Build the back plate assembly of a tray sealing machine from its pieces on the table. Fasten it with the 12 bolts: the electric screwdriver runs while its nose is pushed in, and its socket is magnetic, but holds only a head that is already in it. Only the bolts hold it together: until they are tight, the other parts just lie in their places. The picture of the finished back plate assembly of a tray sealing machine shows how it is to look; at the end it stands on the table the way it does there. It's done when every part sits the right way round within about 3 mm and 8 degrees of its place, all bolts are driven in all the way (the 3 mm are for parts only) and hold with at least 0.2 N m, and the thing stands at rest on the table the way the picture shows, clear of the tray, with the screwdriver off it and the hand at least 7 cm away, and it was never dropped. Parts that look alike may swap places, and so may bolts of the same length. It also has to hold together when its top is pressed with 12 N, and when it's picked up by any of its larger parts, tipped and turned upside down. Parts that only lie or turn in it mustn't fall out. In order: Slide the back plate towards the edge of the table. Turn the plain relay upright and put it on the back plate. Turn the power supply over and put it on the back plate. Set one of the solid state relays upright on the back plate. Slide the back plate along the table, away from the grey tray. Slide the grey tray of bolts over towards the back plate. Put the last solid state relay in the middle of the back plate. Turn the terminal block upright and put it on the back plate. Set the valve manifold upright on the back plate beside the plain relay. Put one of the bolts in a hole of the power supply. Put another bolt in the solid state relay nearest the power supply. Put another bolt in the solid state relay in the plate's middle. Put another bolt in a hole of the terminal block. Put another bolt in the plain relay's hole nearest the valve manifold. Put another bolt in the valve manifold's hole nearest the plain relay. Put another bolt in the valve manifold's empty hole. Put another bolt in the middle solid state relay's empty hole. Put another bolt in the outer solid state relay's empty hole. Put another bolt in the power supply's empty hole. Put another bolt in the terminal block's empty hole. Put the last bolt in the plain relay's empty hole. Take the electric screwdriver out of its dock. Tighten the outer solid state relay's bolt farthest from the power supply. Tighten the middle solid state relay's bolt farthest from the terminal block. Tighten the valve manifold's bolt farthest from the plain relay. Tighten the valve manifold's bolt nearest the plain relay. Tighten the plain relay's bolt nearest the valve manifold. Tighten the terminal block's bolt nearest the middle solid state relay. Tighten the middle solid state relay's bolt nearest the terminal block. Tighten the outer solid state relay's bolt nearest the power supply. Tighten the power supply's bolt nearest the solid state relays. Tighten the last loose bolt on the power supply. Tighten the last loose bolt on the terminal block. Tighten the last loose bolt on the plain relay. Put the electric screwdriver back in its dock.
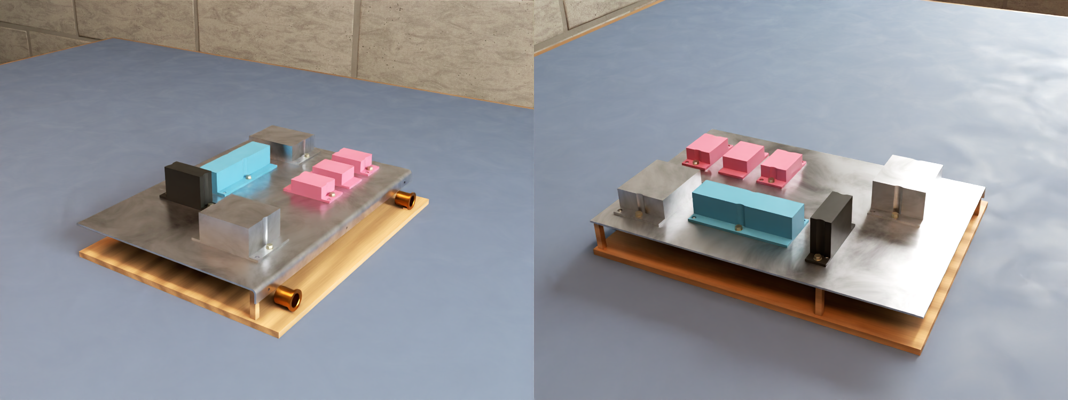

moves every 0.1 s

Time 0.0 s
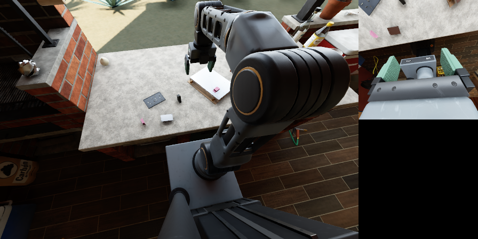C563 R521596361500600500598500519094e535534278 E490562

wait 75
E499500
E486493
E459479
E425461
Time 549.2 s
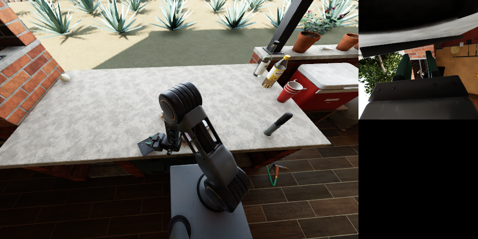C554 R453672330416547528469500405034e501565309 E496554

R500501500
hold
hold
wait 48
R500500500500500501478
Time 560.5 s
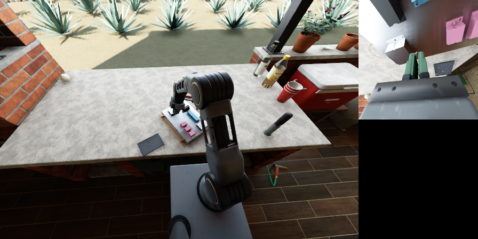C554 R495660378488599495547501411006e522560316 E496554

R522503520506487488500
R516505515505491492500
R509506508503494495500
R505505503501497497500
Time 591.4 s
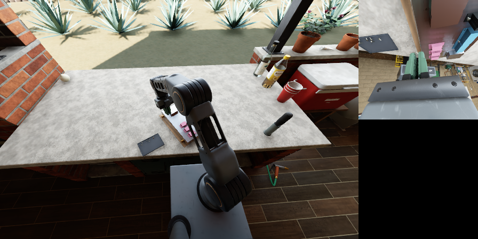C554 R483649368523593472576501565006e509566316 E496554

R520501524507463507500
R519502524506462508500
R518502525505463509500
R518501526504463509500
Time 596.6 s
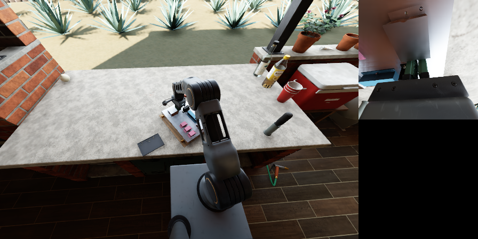C554 R497670394497600498440500580006e520574327 E496554

R500502501
R500502500
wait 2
R500501500
R501501500
hold
R501502501
R500502501
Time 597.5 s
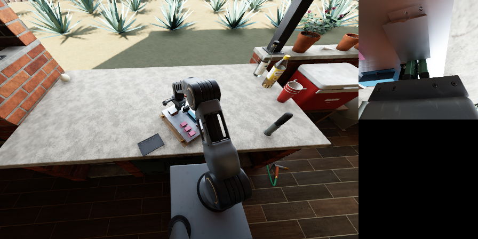C554 R497670394497600498441500580006e520574327 E496554

hold
R499501500
hold
R500501499
hold
R501502499
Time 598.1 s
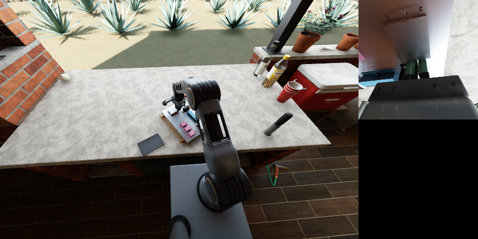C554 R497670394497600499441499581006e520573327 E496554

R501502500
R501502501
hold
R500501501
R499501501
R499501500
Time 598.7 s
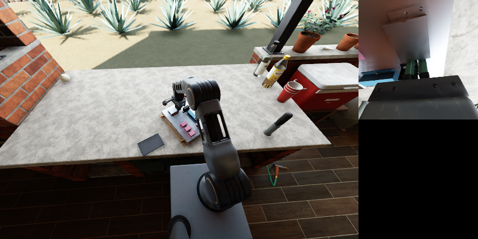C554 R497670394497600498441500580006e520574327 E496554

hold
hold
hold
hold
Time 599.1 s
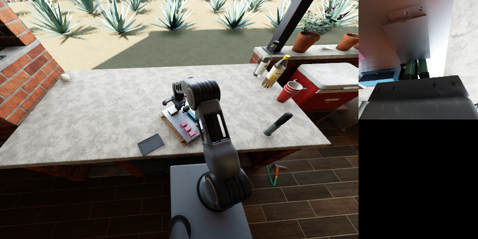C554 R497670394497600498441500580006e520574327 E496554

hold
hold
R499501499500500500515
R499501499500500500505
hold
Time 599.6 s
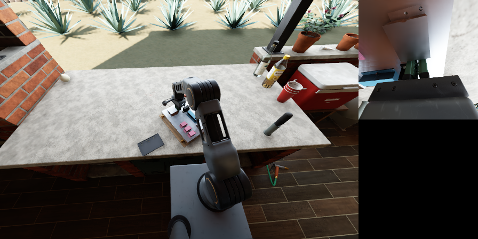C554 R497670394497600498441499580006e520573327 E496554

hold
hold
hold
hold
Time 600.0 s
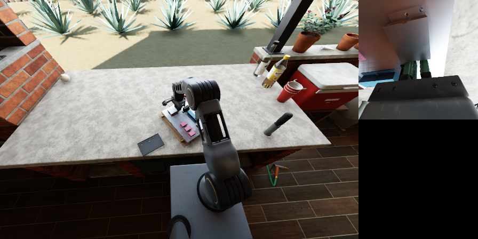C554 R497670393497600498441500580011e520573327 E496554

R500499501
R500497501500500500515
R500494501
R501492501
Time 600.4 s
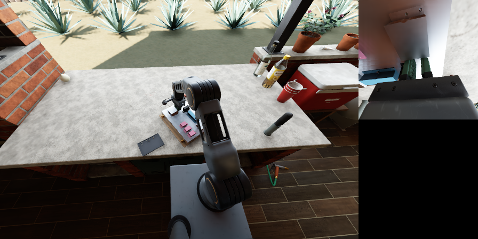C554 R497669394497600498440500580019e520573327 E496554

R501494500
R501496500
R501497500
hold
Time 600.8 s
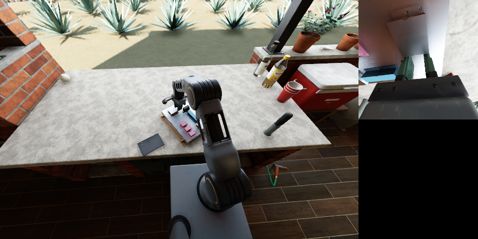C554 R498667394497600498441500580026e520572326 E496554

hold
hold
hold
hold
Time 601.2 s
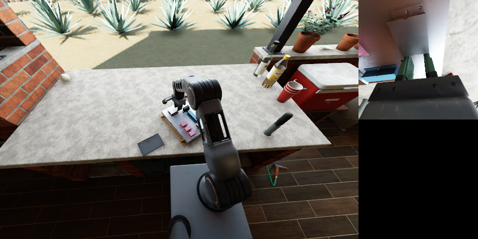C554 R498667394497600498441500580026e520572326 E496554

hold
hold
hold
hold
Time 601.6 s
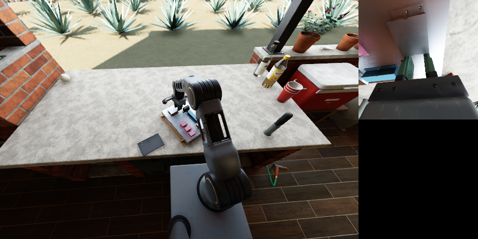C554 R498667394497600498440500580026e520572326 E496554

hold
hold
hold
hold
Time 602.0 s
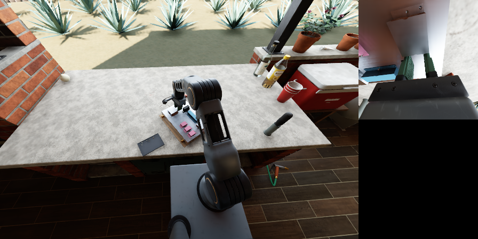C554 R498667394497600498440500580026e520572326 E496554

hold
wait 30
R500499500
R500497500
R500493500
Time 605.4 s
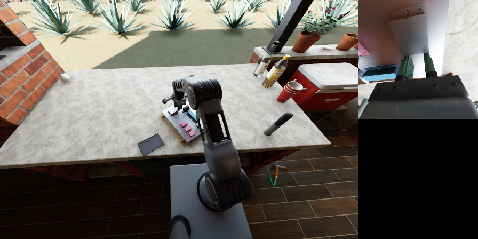C554 R498666394497600498440500580026e520572326 E496554

R500487499500501500500
R499480498500503499500
R496473494501507498500
R493469488501513498500
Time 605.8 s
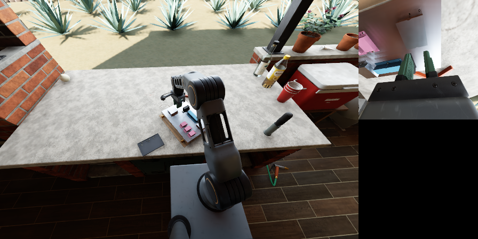C554 R496656392499600499447500585026e521567322 E496554

R489472480502519496500
R485478473502524495508
R480486466501528494500
R476493462501530493500
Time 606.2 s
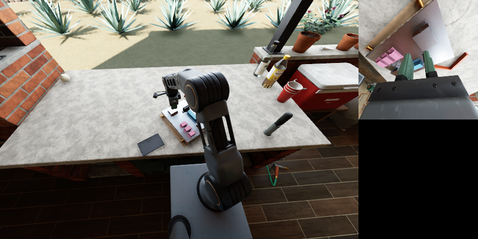C554 R489648379507600501482500598026e518558313 E496554

R474497460500530493500
R473498460499531493500
R473499460498531493500
R471499459498531493500
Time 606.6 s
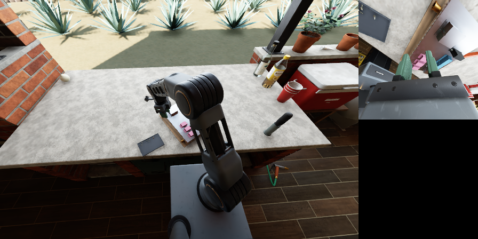C554 R478647361517598495528500596034e512555305 E496554

R471499459497531494500
R471501460496531494500
R473506464496529495500
R476513469496525496500
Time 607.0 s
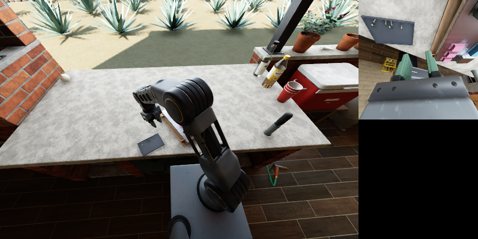C554 R467648346521596484563500578034e505555301 E496554

R482523477496520497500
R487532484496516498500
R490539489497513499500
R493540492498511500500
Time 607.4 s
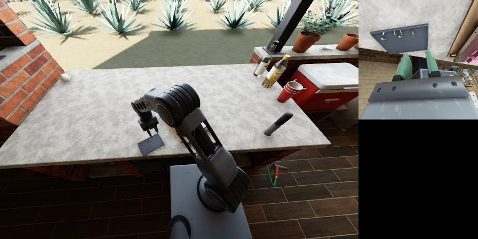C554 R460663338519594473582500557034e499562304 E496554

R495537494498508500500
R496529496499506500500
R498519497
R499510498500501500500
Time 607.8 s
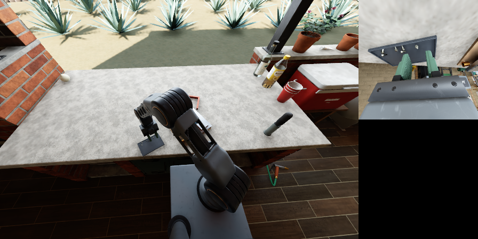C554 R459674336517594470586500551034e495569308 E496554

R500504500
hold
hold
R500500500
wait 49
R500500500500501500478
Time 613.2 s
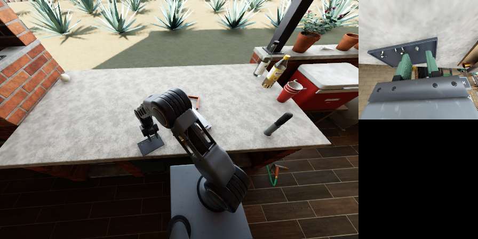C554 R459675336517594470586500551034e494569308 E496554

R500502501
R500503501500501500500
R499503501500501500500
R499503501500501500500
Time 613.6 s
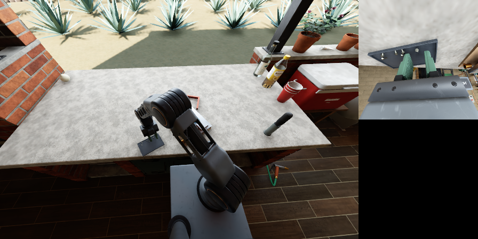C554 R459676336517594470587500550024e494570309 E496554

R500504501
R500504501
R500504500
R500503500
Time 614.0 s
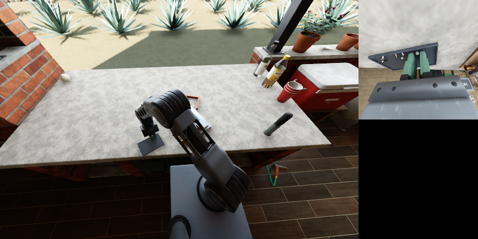C554 R458677337517594470587500549012e493571309 E496554

R500503500
R500502500
R500502500
R500500500
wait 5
R500500500500500500488
hold
R500500499
